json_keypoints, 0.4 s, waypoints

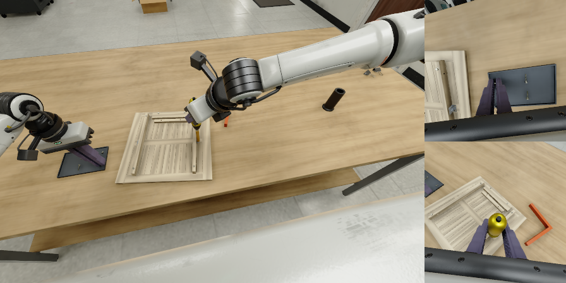R 517 -40 147, 53 31 -79, 50 -87 0, 32. L 498 300 17, 0 -14 -99, 3 99 -14, 6. Base. Head -12 55. Camera 141 -15 540, 56 -12 -82, -21 -98 0
{"right": {"points": [454.0, -76.7, 242.6, 504.0, -17.4, 147.3, 530.2, -62.7, 147.2]}, "left": {"points": [498.9, 316.4, 136.3, 498.9, 312.6, 15.6, 498.1, 286.9, 19.2]}, "base": [0.0, 0.0, 0.000], "head": [-0.210, 0.959]}

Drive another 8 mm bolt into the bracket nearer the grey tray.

{"right": {"points": [454.7, -76.5, 244.2, 512.7, -30.6, 149.1, 522.8, -47.8, 149.1]}, "left": {"points": [498.2, 320.7, 137.3, 498.7, 315.4, 16.8, 498.0, 292.4, 20.1]}, "base": [0.4, 0.0, 0.000], "head": [-0.199, 0.959]}
